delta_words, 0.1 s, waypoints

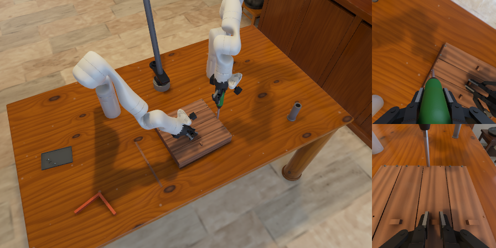R 40 1120 748, 55 77 33, 51 0 -86, 19. L 167 978 847, 2 100 0, -54 1 -84, 37. Camera 1966, 0 82 58, 100 -1 0

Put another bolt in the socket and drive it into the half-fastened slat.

R tipaway 0 L down 8 tipaway 0 close 37
